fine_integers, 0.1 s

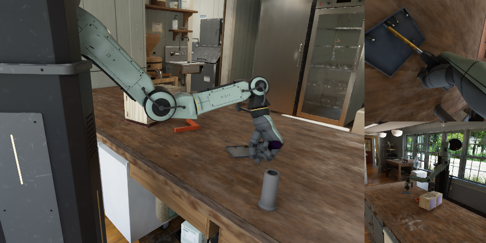R 121 -597 23, -45 44 -78, 1 -87 -49, 0, tips 44 76 123, 27 49 77, 7 49 77, -13 45 71. Base. Camera -622 -312 425, 95 -3 -32, -3 -100 2
12113,-59660,2259,-25659,-1677,6114,0,4422,7600,12347,2718,4943,7744,750,4852,7748,-1322,4519,7072,0,0,0

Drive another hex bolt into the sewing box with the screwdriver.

11802,-59748,2638,-25681,-1650,6145,0,4310,7820,12199,2720,5646,6949,764,5441,7324,-1363,4725,6849,1,3,1
